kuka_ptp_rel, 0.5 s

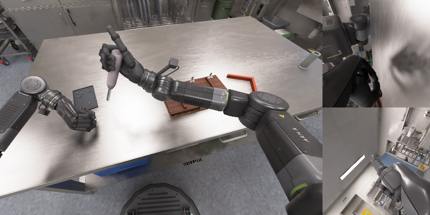R joints 78 19 -84 90 55 35 110, 472 145 287, -47 76 45, 88 38 28, 0, tips 67 95 80, 22 41 75, 5 38 73, -11 33 68, -28 42 74. L joints 47 51 -34 85 122 -103 -156, 435 227 29, 21 -79 -57, 97 26 0, 0, tips 18 -39 106, 19 -52 108, 6 -43 71, -10 -40 63, -22 -40 57. Torso joints 180. Base. Camera 157 -3 490, 58 -5 -81, -6 -100 1

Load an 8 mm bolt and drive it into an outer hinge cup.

R: PTP_REL {A1 -1.68, A2 -1.46, A3 -2.23, A4 -3.23, A5 -2.65, A6 4.07, A7 1.33}
R: SET_little({little_x 0.2, little_y -1.1, little_z -1.4})
